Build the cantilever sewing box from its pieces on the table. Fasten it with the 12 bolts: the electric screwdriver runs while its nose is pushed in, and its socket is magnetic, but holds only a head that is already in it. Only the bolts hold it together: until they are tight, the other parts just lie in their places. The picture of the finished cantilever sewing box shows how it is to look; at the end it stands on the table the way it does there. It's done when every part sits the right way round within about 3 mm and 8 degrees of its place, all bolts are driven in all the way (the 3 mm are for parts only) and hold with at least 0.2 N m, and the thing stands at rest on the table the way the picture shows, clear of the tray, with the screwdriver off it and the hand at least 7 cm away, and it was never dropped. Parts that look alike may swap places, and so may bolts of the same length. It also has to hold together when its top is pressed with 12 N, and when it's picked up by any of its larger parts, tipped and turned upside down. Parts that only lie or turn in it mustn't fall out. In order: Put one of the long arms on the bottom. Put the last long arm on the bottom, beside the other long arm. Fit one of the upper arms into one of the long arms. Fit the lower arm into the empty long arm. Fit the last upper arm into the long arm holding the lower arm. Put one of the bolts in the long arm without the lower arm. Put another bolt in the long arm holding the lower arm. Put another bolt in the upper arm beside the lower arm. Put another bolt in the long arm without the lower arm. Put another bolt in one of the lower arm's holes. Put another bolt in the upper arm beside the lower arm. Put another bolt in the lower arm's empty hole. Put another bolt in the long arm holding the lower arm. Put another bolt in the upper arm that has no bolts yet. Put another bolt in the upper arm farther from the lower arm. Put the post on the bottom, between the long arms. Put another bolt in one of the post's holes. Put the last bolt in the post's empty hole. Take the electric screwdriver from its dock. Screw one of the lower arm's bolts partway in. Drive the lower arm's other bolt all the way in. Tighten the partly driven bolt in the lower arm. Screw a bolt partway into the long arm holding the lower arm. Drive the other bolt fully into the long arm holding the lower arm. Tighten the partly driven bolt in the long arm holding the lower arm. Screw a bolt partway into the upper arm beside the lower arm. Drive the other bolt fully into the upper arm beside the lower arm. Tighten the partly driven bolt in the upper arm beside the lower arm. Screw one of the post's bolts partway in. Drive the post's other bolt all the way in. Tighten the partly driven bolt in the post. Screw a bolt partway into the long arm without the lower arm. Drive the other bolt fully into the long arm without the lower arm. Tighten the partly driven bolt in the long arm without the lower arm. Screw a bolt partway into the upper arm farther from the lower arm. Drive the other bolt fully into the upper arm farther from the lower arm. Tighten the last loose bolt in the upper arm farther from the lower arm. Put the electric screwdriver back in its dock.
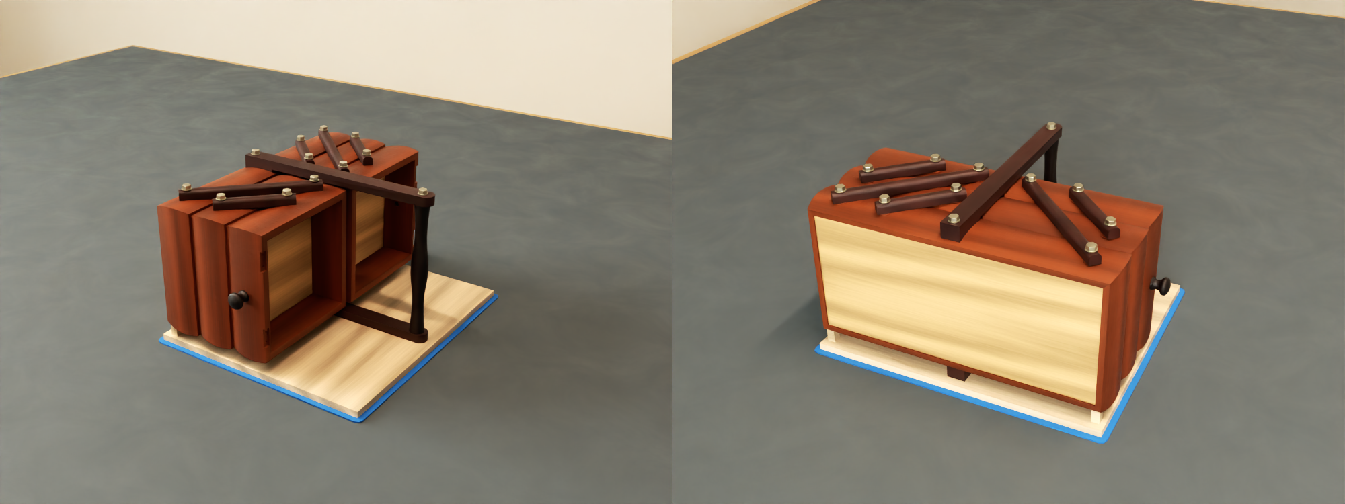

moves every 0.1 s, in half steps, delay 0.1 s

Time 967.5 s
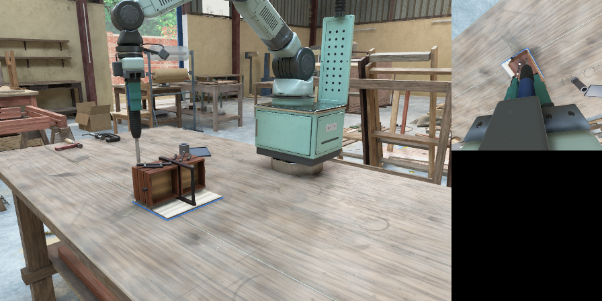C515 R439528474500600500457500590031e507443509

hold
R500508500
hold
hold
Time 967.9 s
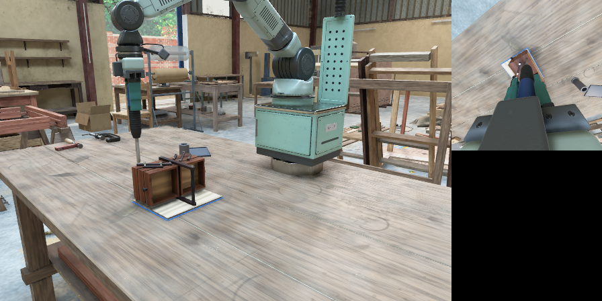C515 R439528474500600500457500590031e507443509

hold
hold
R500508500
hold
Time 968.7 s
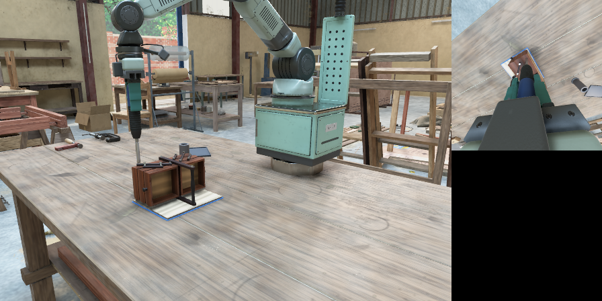C515 R439529474500600500457500590031e507443509

hold
R502508500
hold
hold
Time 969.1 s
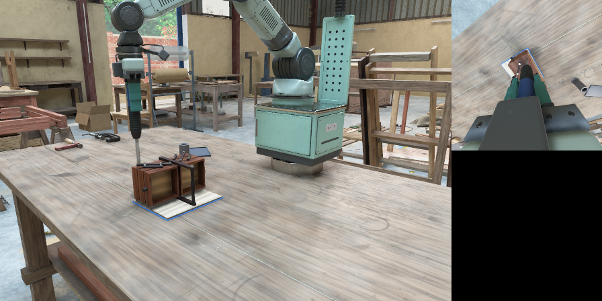C515 R439529474500600500457500590031e507443509

R500508500
hold
hold
R500508500
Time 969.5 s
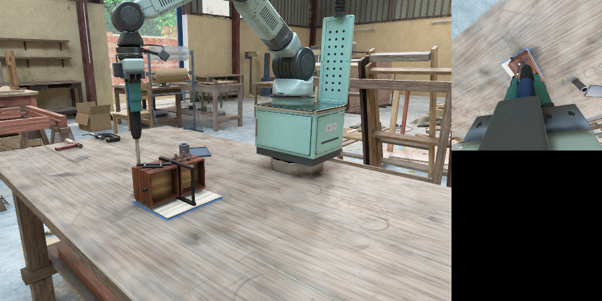C515 R439529474500600500457500590031e507443509

hold
hold
hold
R500508500
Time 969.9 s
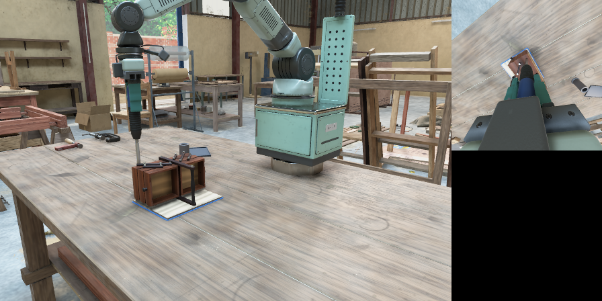C515 R439529474500600500457500590031e507443509

hold
hold
hold
hold
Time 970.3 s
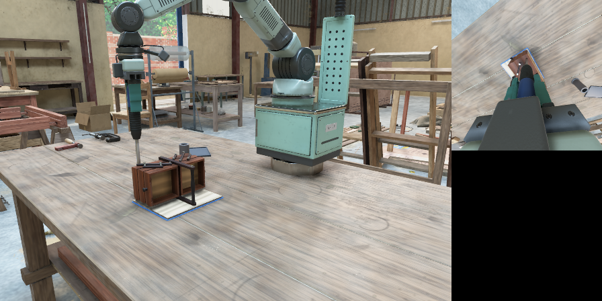C515 R439529474500600499457501590031e507443509

hold
R500502500
R500498500
R500498500
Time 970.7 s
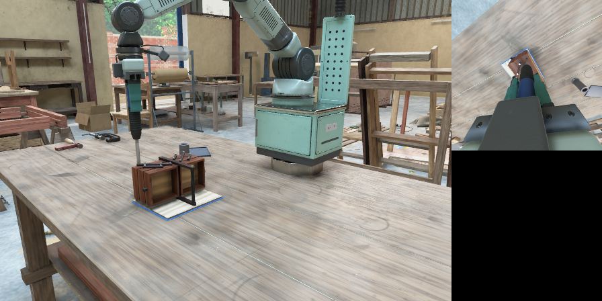C515 R439529474500600500457501590031e507443509

hold
hold
hold
hold
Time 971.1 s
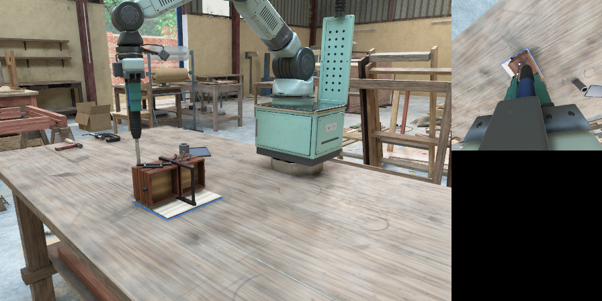C515 R439529474500600500457501590031e507443509

hold
hold
R500498500
R500496500
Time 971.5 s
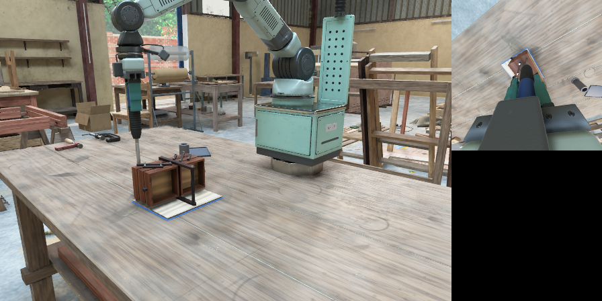C515 R439529474500600500457501590031e507443509

R500492500
hold
R500490500
hold
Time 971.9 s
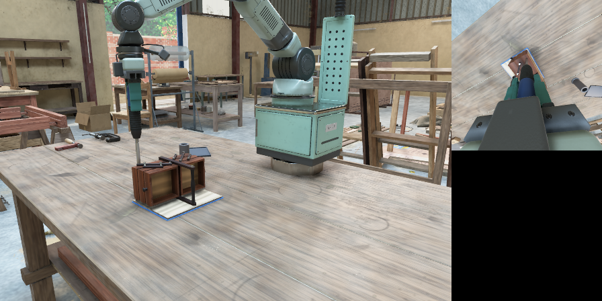C515 R439529474500600499457500590031e507443509

hold
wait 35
R500494500
R503486497
R506482492
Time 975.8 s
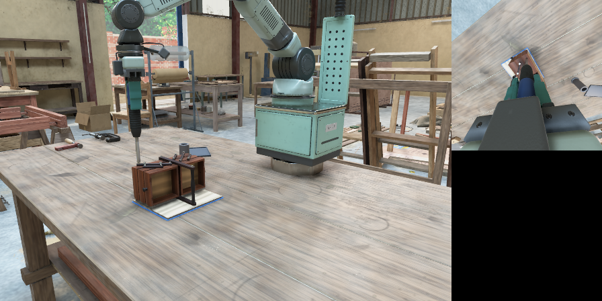C515 R439528474500600499457500590031e508442510

R509486486
R508492482
R506496484
R504498491
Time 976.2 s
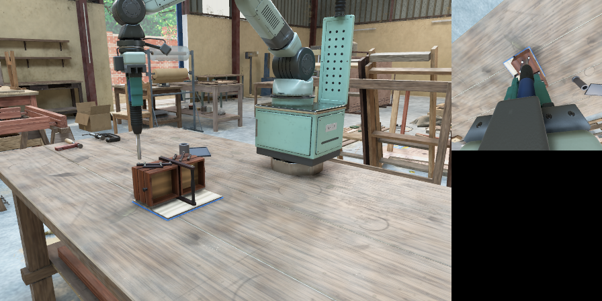C515 R441525471500600499457500590031e509442509

hold
R502498500
hold
hold
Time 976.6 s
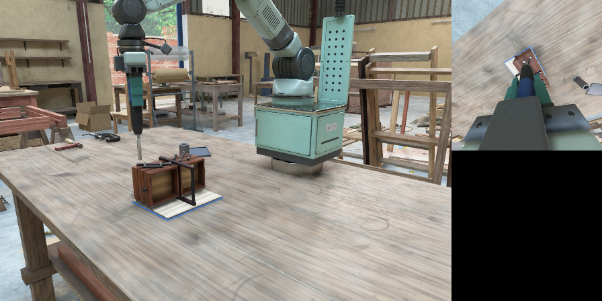C515 R441525470500600499457500590031e509442508

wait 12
R501498498
R505500497
R507500496
R507500496
R507500496
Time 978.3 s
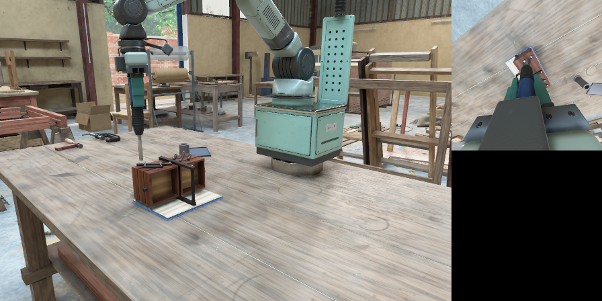C515 R442525470500600499457500590031e510441508

R507500496
R507500496
R507500496
hold
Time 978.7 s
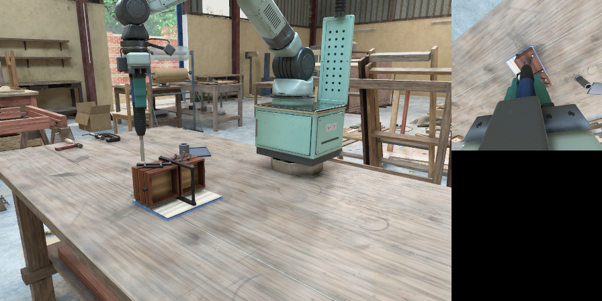C515 R444526469500600499457500590031e511441508

R502500500
hold
R500502500
hold
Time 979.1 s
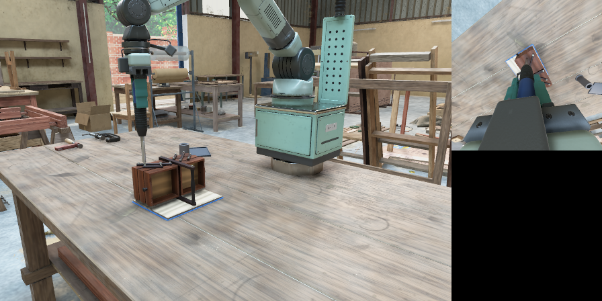C515 R444526469500600499457500590031e511441508

R500502502
hold
R500500500
R500500498
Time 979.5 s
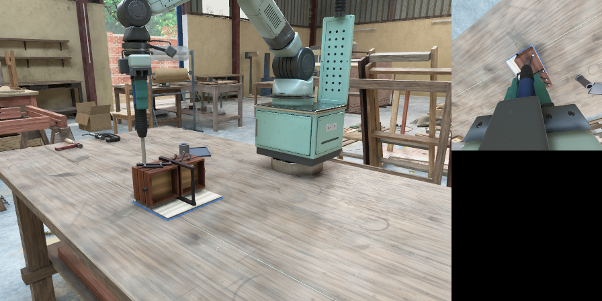C515 R444527469500600499457500590031e511441508

R500502498
R500502500
R500498500
hold
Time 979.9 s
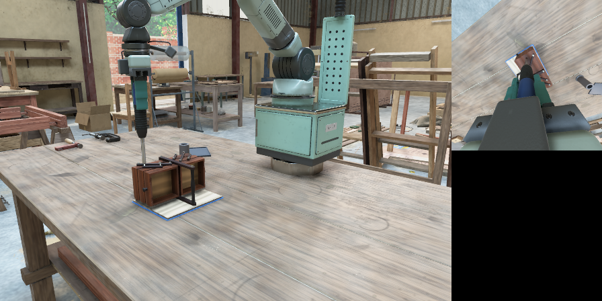C515 R444527469500600500457500590031e511441508

hold
hold
hold
hold
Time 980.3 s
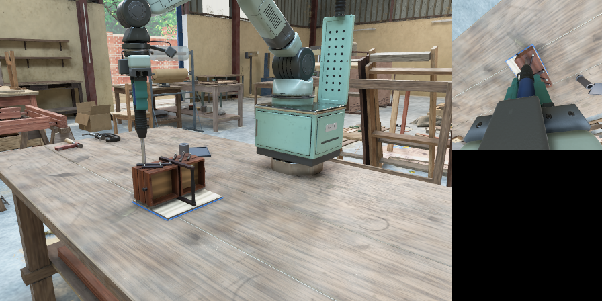C515 R444527469500600499457500590031e511441508

hold
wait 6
R502498500
R502500500
hold
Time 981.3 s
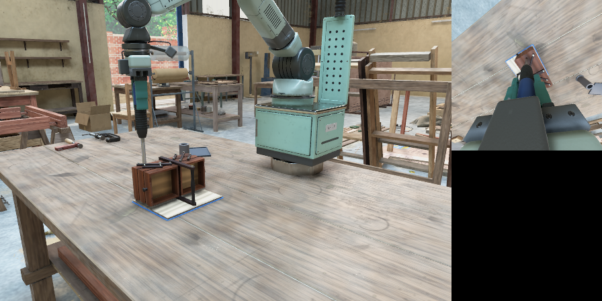C515 R445527469500600499457500590031e511441508

R500500500
hold
hold
hold
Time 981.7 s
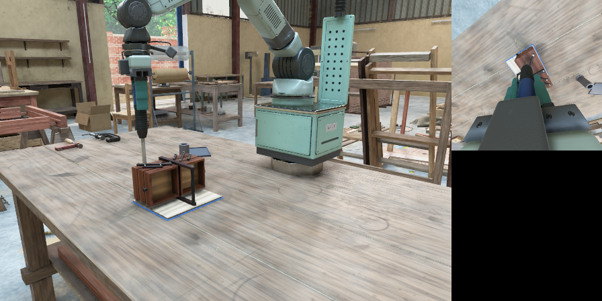C515 R445527469500600500457500590031e511441507

hold
hold
hold
R500502500
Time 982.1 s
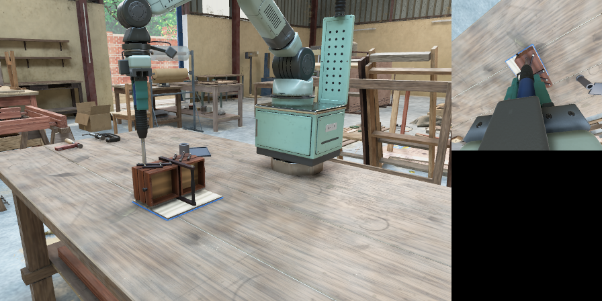C515 R445527469500600500457500590031e511441507

R500504500
R500508500
R500510500
R500510500
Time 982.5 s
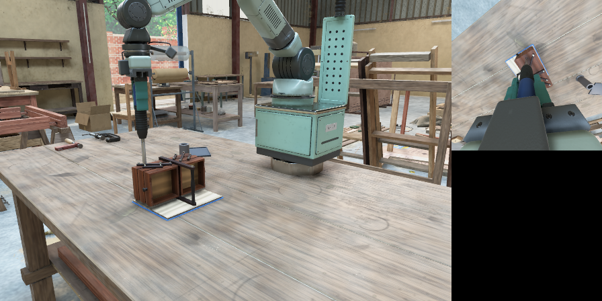C515 R445528469500600500457500590031e511441507

hold
hold
hold
hold
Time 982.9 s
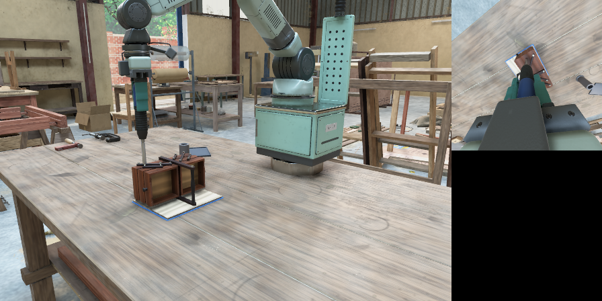C515 R445528469500600500457500590031e511441507

hold
hold
hold
hold
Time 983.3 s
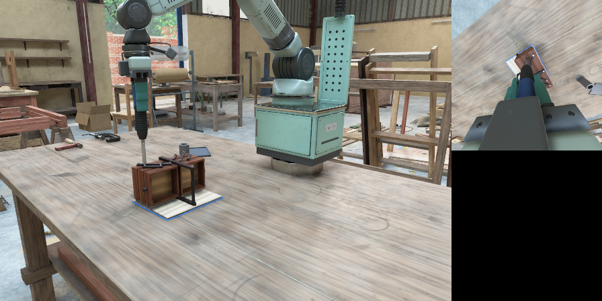C515 R445528469500600500457500590031e511441507

hold
hold
hold
hold
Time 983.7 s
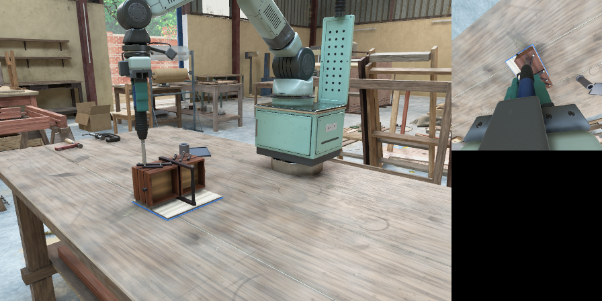C515 R445528469500600500457500590031e511441507

hold
hold
hold
R500504500
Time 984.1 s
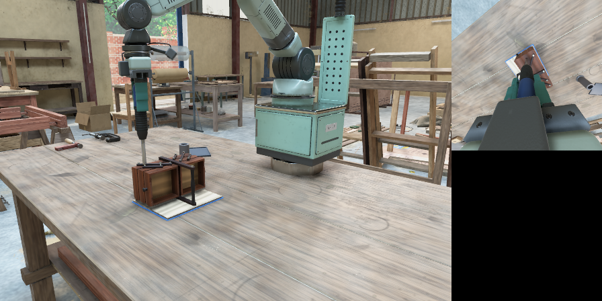C515 R445528469500600500457500590031e511441507

R500500500
R500498500
hold
hold
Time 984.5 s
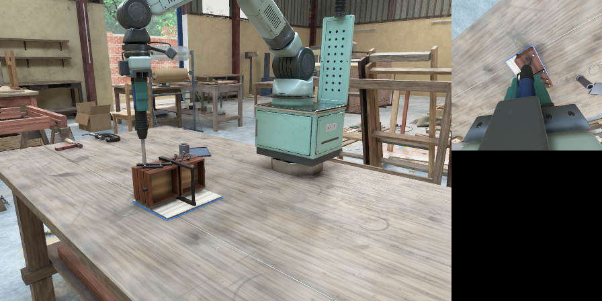C515 R445528469500600500457500590031e511441507

hold
hold
hold
hold
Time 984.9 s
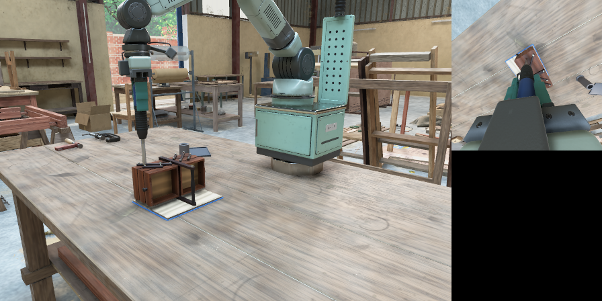C515 R445528469500600500457500590031e511441507

R500500500
R500496500
R500494500
R500492500
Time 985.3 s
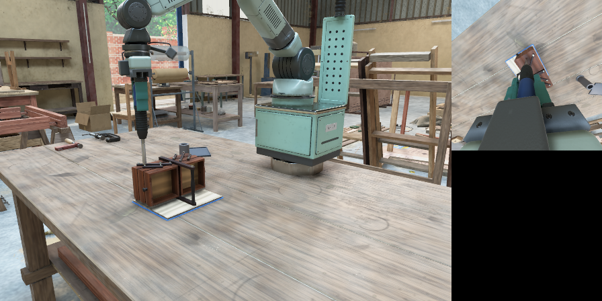C515 R445528469500600500457500590031e511441507

R500490500
hold
hold
hold
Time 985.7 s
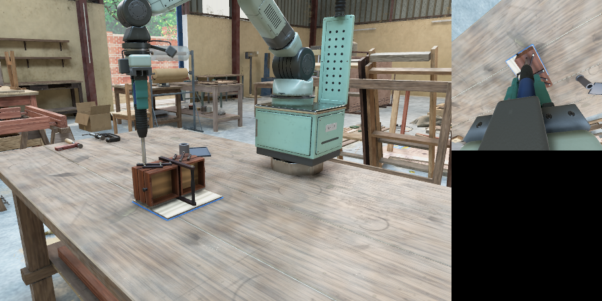C515 R445527469500600499457500590031e511441508

hold
hold
hold
hold
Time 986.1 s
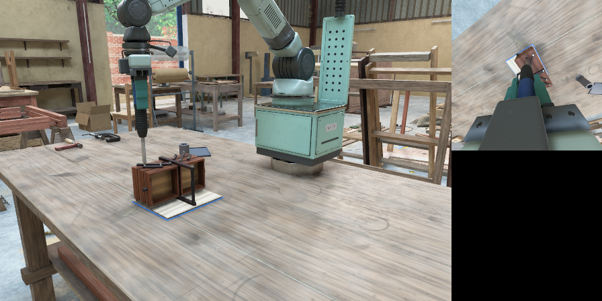C515 R445527469500600499457500590031e511441508

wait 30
R502496500
R506490501
R513488501
R521490501
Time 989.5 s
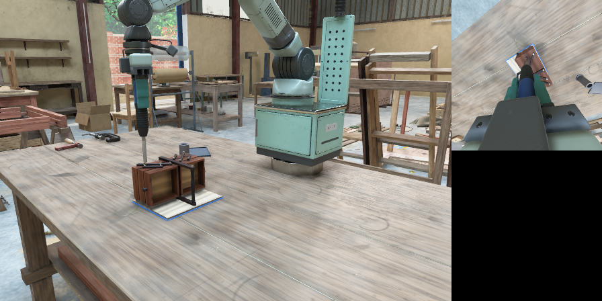C515 R445526469500600499457500590031e512440508

R525494500
R522496499
R518498500
R514498499
